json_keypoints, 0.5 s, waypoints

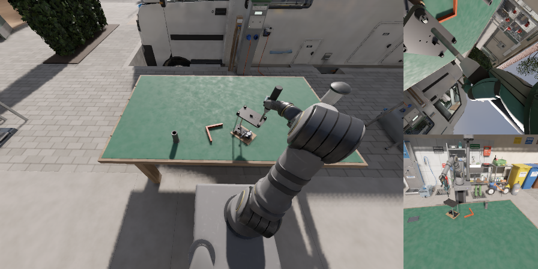R 559 -174 356, 95 -29 -14, 27 95 -14, 0, tips 30 52 87, 16 29 62, 5 28 61. Base. Head 1 55. Camera 12 160 799, 57 1 -82, 2 -100 0
{"arm": {"points": [444.9, -139.2, 372.6, 556.0, -183.1, 357.5, 561.3, -164.0, 354.7], "thumb": [30.2, 52.3, 87.0], "index": [16.4, 28.5, 61.7], "middle": [4.8, 27.6, 61.0]}, "base": [0.0, 0.0, 0.000], "head": [0.019, 0.958]}

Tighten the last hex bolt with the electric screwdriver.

{"arm": {"points": [441.9, -140.6, 366.5, 552.9, -184.4, 350.9, 558.3, -165.4, 348.0], "thumb": [28.2, 62.3, 80.4], "index": [17.5, 38.6, 43.7], "middle": [5.5, 37.6, 46.0]}, "base": [0.0, -0.1, 0.000]}
